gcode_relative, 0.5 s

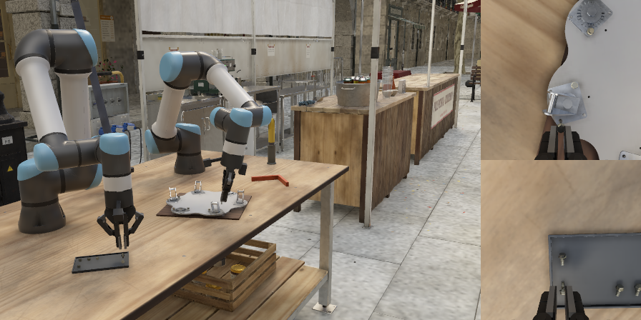R 494 -489 60, 2 -1 -100, -75 -67 -1, 8. L 562 -60 85, -19 -12 -97, -57 82 1, 5. Camera 1423 -1412 576, -49 84 -23, 86 50 -2

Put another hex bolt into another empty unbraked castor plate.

T1 G91 G1 X0.2 Y-1.6 Z-2.6 A-0.2 B-0.1 C0.0 S9.0
T2 G91 G1 X2.3 Y0.2 Z-14.8 A0.0 B0.0 C-0.2 S0.0
